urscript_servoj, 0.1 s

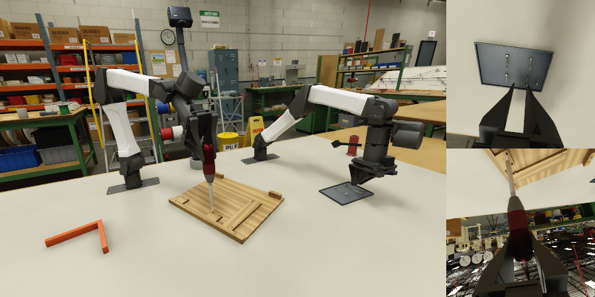R joints 42 -9 111 25 113 16, 388 -74 958, 80 21 -56, -25 97 0, 35. L joints -14 49 51 77 86 -20, 487 410 808, 6 -6 -100, 10 99 -5, 24. Camera 891 -222 1161, -88 34 -33, 38 93 -5
servoj([0.7411, -0.1535, 1.9336, 0.4372, 1.9672, 0.2873]) # right
rq_move(136) # right
servoj([-0.2471, 0.8529, 0.8966, 1.3457, 1.4994, -0.3415]) # left
rq_move(172) # left

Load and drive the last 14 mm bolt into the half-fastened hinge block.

servoj([0.7411, -0.1542, 1.9488, 0.4243, 1.9672, 0.2873]) # right
rq_move(170) # right
servoj([-0.2854, 0.9334, 0.7949, 1.4000, 1.5546, -0.3068]) # left
